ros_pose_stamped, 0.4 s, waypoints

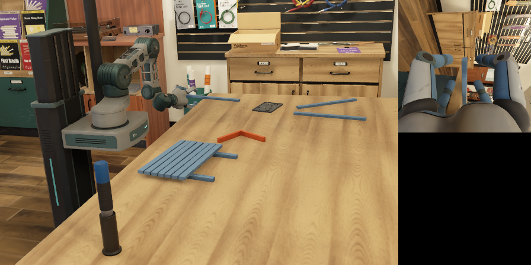R 188 647 768, 22 97 -14, 71 -6 70, 74, tips 0 -46 158, 46 0 158, 0 46 158, -46 0 158. Base. Camera 994 -1667 1400, -30 90 -32, 95 30 -5
pose: {position: {x: 0.1878, y: 0.6468, z: 0.7682}, orientation: {x: -0.364, y: -0.662, z: -0.630, w: 0.182}}
gripper: {position: 0.0736}
thumb: {thumb_x: 0.0000, thumb_y: -0.0464, thumb_z: 0.1575}
index: {index_x: 0.0463, index_y: 0.0000, index_z: 0.1579}
middle: {middle_x: 0.0000, middle_y: 0.0463, middle_z: 0.1575}
ring: {ring_x: -0.0463, ring_y: 0.0000, ring_z: 0.1577}
base: {forward: 0.0000, left: 0.0000, turn_left: 0.000}

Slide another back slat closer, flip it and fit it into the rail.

pose: {position: {x: 0.1927, y: 0.6444, z: 0.7800}, orientation: {x: -0.435, y: -0.777, z: -0.438, w: 0.122}}
gripper: {position: 0.0739}
thumb: {thumb_x: 0.0000, thumb_y: -0.0465, thumb_z: 0.1575}
index: {index_x: 0.0465, index_y: 0.0000, index_z: 0.1579}
middle: {middle_x: 0.0000, middle_y: 0.0465, middle_z: 0.1575}
ring: {ring_x: -0.0464, ring_y: 0.0000, ring_z: 0.1577}
